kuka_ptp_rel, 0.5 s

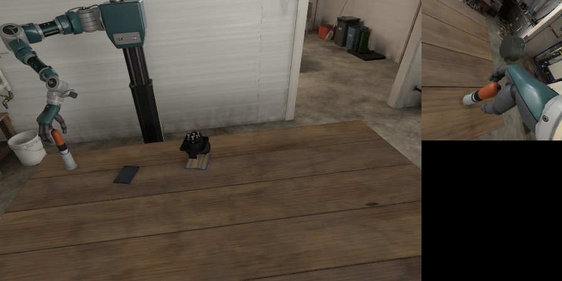R joints 86 59 -121 105 32 -59 105, 540 -297 182, 2 -1 -100, 87 -50 2, 62, tips 15 8 124, 24 85 126, 7 85 125, -10 40 66, -21 39 60. Torso joints 833. Base. Camera 1580 312 761, -83 6 -56, 11 99 -6

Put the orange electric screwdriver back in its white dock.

PTP_REL {A1 5.84, A2 3.19, A3 2.60, A4 4.58, A5 6.15, A6 -4.48, A7 -6.18}
SET_torso({t1 9.3})
